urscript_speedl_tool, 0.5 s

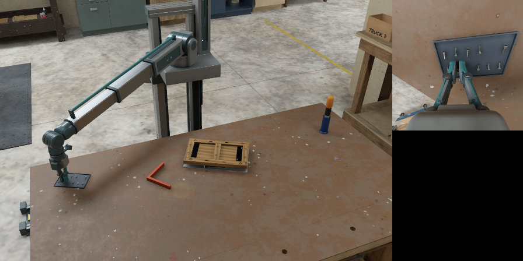R -644 1191 1354, 0 100 0, 98 0 -19, 6. Base. Camera 1209, -1 56 83, 100 2 0

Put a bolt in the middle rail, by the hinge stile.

speedl(in_tool([0.005, 0.012, -0.043, 0.03, 0.01, -0.03]), a=5)
rq_move(254)
set_base([0.000, 0.000, 0.000])
